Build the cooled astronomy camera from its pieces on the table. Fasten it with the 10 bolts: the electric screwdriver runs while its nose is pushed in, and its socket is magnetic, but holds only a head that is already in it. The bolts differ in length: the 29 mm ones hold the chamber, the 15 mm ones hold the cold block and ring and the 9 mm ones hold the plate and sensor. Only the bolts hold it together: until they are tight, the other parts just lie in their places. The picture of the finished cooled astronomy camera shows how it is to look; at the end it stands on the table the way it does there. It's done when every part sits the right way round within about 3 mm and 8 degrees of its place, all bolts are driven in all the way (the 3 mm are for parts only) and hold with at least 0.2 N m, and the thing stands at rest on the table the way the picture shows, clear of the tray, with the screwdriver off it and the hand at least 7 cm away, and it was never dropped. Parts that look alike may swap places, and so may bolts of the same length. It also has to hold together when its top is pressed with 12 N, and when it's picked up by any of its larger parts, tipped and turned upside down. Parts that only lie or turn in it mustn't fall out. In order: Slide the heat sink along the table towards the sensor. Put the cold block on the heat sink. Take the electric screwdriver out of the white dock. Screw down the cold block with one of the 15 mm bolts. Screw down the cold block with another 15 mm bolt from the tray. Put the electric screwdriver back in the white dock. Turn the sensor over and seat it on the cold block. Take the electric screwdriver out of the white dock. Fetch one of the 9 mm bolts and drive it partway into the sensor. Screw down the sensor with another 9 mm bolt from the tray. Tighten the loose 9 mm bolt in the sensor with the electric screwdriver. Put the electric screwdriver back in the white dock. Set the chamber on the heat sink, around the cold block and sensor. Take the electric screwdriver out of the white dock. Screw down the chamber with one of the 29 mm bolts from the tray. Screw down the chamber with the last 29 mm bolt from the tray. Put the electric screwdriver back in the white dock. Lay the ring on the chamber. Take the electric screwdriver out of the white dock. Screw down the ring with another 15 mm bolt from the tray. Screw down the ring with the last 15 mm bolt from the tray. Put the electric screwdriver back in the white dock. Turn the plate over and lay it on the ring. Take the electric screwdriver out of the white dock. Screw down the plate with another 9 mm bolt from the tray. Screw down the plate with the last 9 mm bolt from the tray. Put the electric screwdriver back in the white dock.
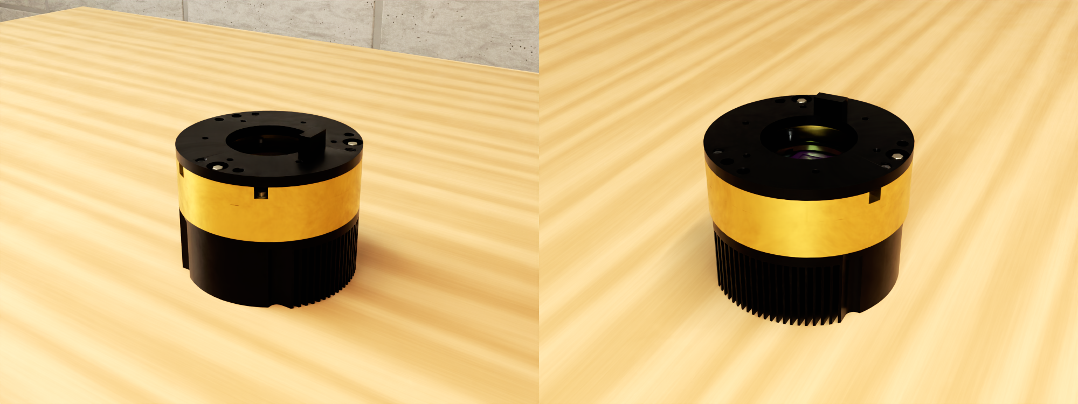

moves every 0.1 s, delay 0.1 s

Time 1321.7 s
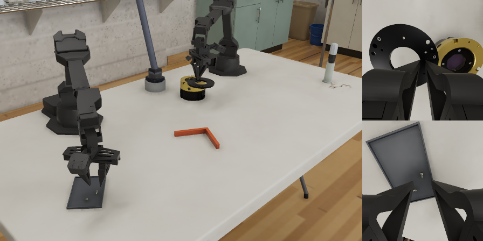C527 R442668474501600500598499480030 L519648641497600498464501593007

L490479514495483503500
L486477522495475504500
L484474528494470504500
L482477531495468504500
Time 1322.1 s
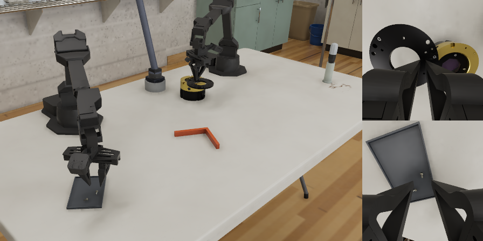C527 R442668474501600500598499480030 L517650644498600498449500586007

L481481532496468504500
L481483532496468504500
L481484530496469504500
L483484528496472504500
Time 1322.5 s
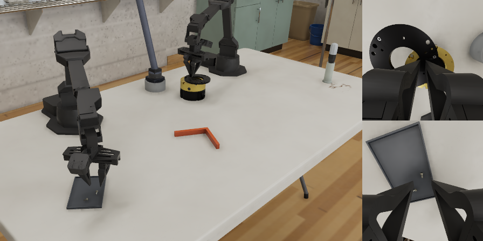C527 R442668474501600500598499480030 L512649654497600498421500562007

L486485523496476504500
L489487517496483504500
L493492511497489503500
L496500505498495501500
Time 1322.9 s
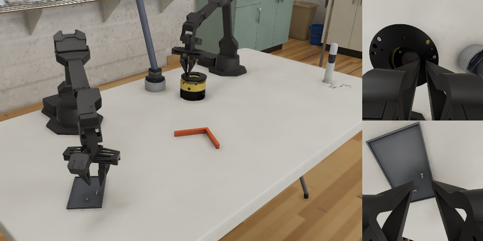C527 R442668474501600500598499480030 L508651662497600497407499536007

L497502502499498501500
L498500500
hold
hold
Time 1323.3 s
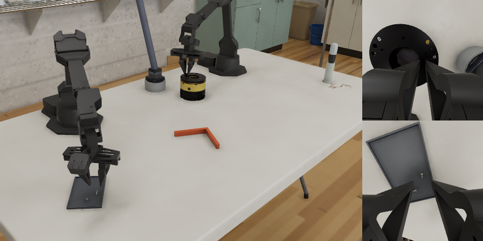C527 R442668474501600500598499480030 L507653663497600497405498532007

L499498500
hold
hold
hold
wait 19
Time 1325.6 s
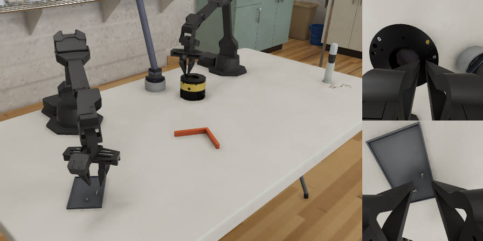C527 R442668474501600500598499480030 L507653663497600497405498532007

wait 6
L499497500
L499497501
hold
hold
L498495501
hold
